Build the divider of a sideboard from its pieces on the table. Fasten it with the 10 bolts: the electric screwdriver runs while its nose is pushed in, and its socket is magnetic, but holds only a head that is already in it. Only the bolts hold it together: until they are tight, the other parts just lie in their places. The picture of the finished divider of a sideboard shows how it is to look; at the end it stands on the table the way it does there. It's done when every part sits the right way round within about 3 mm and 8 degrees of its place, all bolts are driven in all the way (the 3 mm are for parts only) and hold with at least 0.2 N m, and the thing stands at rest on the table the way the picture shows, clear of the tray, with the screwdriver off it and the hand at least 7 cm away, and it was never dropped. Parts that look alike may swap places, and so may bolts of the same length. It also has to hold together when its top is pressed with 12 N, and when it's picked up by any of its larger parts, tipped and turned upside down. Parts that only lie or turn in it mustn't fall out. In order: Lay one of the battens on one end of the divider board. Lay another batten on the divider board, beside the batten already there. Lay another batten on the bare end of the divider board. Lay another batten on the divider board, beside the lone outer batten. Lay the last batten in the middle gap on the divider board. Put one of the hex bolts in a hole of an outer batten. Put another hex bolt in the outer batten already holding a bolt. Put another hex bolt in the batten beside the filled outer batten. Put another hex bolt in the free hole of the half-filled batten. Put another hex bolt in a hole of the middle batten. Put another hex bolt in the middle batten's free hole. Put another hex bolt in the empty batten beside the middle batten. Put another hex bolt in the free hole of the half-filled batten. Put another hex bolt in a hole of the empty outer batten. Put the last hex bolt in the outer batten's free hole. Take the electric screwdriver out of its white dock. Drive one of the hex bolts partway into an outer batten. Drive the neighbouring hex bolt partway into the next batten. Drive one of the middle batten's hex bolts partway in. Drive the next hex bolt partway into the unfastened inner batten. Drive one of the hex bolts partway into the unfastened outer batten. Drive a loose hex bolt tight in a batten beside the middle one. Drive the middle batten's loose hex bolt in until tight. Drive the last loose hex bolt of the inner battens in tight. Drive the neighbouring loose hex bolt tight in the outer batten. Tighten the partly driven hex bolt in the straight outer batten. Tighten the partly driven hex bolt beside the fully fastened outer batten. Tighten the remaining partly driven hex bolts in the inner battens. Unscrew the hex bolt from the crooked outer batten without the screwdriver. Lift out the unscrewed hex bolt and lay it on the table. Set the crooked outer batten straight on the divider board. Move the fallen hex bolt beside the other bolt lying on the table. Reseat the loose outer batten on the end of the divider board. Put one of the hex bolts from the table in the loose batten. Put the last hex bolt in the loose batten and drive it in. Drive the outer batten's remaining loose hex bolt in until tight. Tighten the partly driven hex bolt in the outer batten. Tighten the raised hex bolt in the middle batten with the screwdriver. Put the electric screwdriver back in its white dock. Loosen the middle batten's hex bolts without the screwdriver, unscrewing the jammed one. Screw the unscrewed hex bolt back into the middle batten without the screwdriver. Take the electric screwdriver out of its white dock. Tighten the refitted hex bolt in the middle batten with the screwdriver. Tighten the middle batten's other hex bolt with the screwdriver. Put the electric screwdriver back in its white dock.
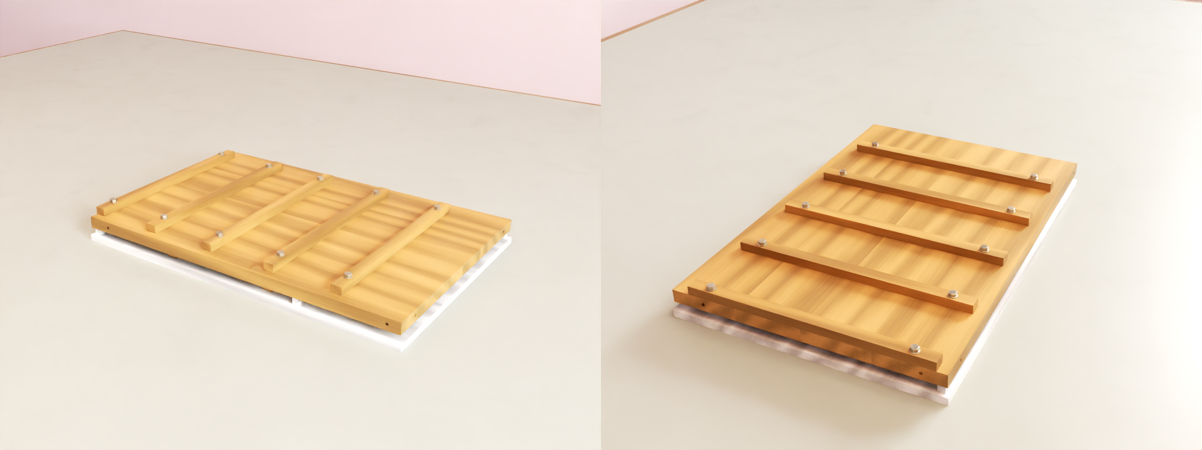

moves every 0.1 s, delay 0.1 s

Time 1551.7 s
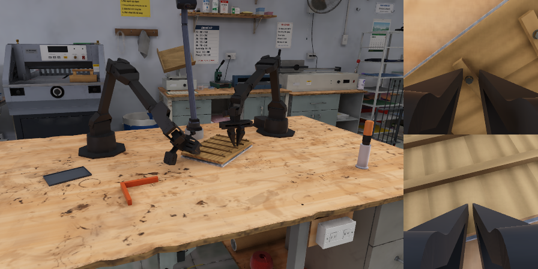C517 R502612540557562554567504426004 L543613565505600498404505472013

L498486498
L498488498
L498489498
hold
L498489497
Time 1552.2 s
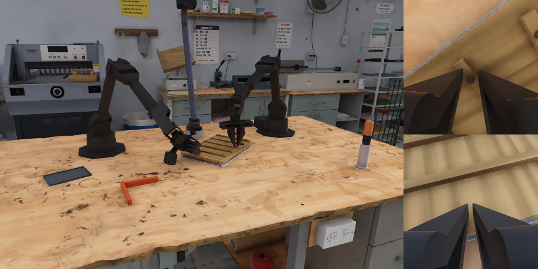C517 R502612540557562554567504426004 L543613565506600498404505472013

L498489497498500502500
hold
hold
hold
hold
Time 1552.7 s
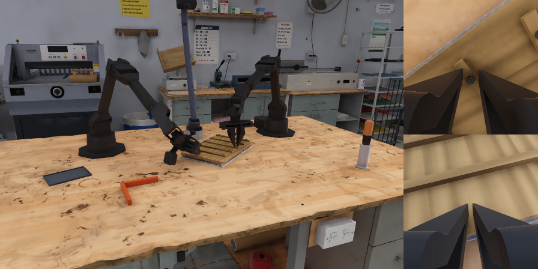C517 R502612540557562554567504426004 L543613565506600498404505472013

hold
hold
hold
hold
hold
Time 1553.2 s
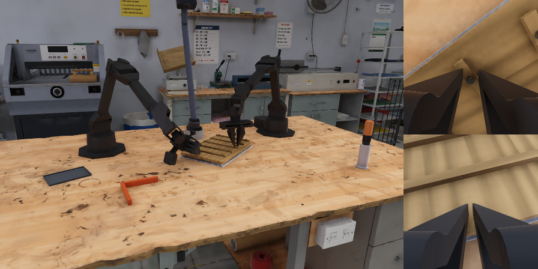C517 R502612540557562554567504426004 L543613565506600498404505472013

hold
hold
hold
hold
hold
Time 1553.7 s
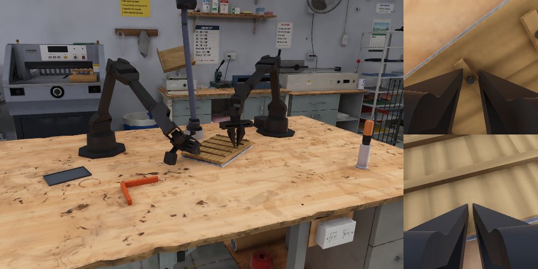C517 R502612540557562554567504426004 L543613565506600498404505472013

hold
hold
hold
hold
hold
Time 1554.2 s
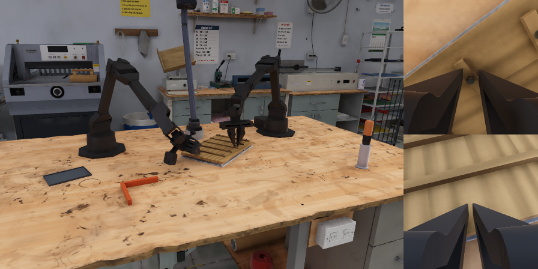C517 R502612540557562554567504426004 L543613565506600498404505472013

hold
hold
hold
hold
hold
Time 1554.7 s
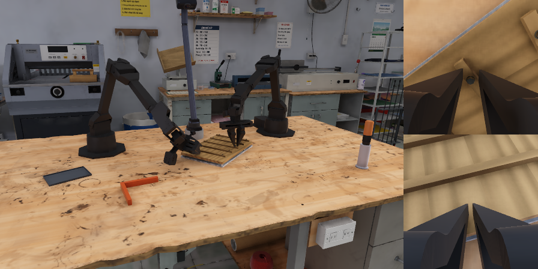C517 R502612540557562554567504426004 L543613565506600498404505472013

hold
hold
hold
hold
hold
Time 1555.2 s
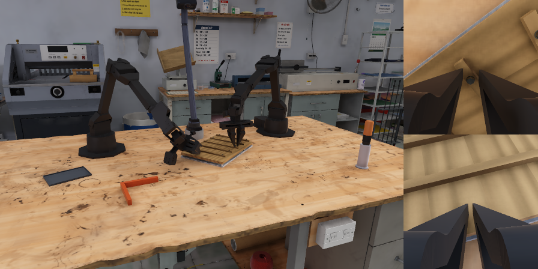C517 R502612540557562554567504426004 L543613565506600498404505472013

hold
hold
hold
hold
hold
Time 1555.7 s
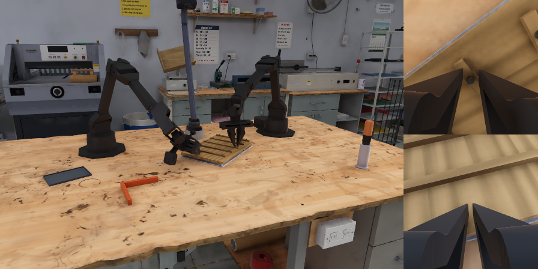C517 R502612540557562554567504426004 L543613565506600498404505472013

hold
hold
hold
hold
hold
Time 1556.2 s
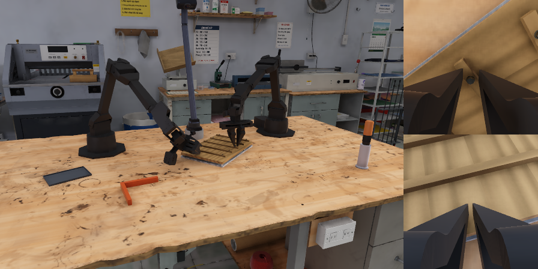C517 R502612540557562554567504426004 L543613565506600498404505472013

hold
hold
hold
hold
hold
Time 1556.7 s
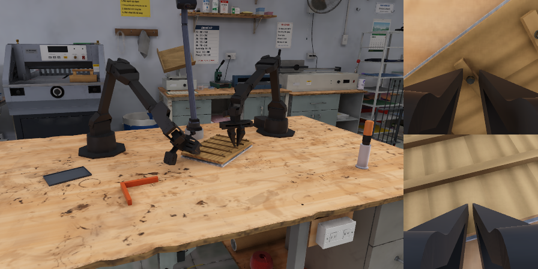C517 R502612540557562554567504426004 L543613565506600498404505472013

hold
hold
hold
hold
hold
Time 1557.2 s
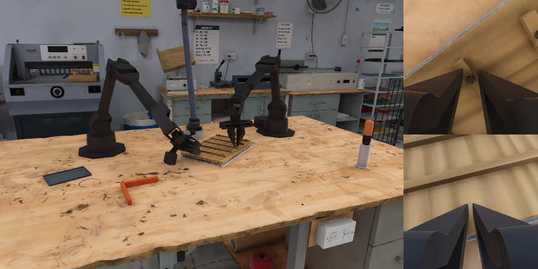C517 R502612540557562554567504426004 L543613565506600498404505472013

hold
L497486496
L496482495497500503500
L496479495
L496477495
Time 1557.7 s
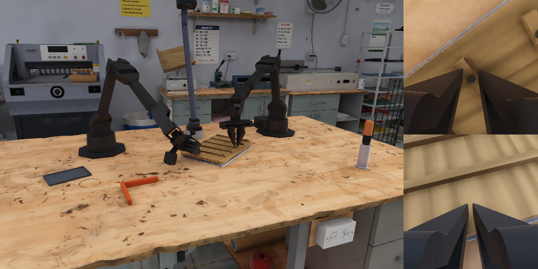C517 R502612540557562554567504426004 L543613565506600498404505472013

L496475495
L496476495
L496478495496500503500
hold
hold
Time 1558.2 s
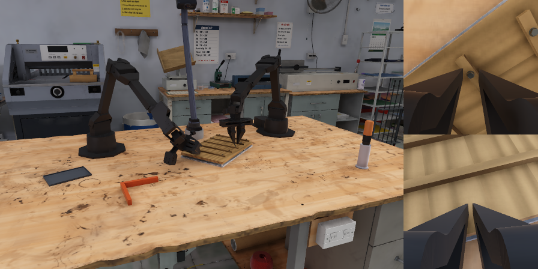C517 R502612540557562554567504426004 L543611565506600498404505472013

hold
hold
hold
hold
L496484496496500503503
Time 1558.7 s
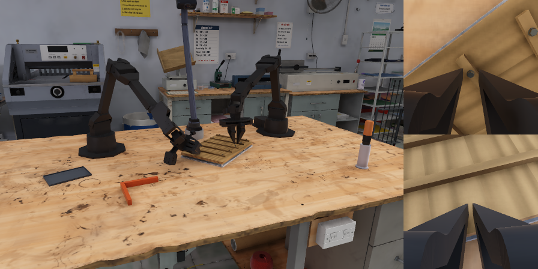C517 R502612540557562554567504426004 L543611565506600498404505472013

L497490497497500502500
L499497499499500501495
L499501500
L499503500
L499504500
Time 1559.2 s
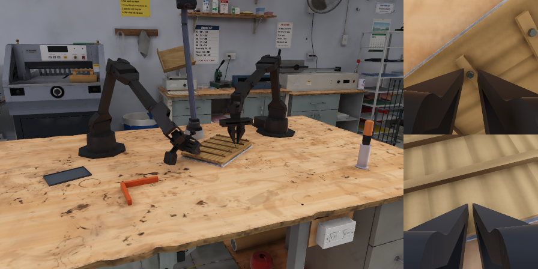C517 R502612540557562554567504426004 L543611565506600498404505472011

L499503500
L499502500
L498501499
L498497498499499501500
L497493497498499502500
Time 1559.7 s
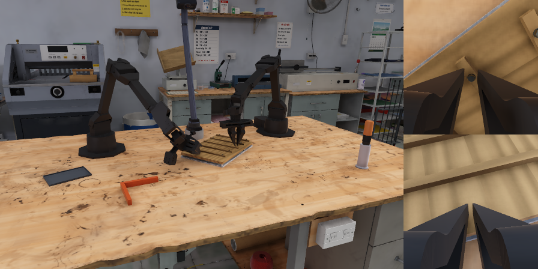C517 R502612540557562554567504426004 L543613565505600497404504472011

L497492497
hold
hold
hold
hold
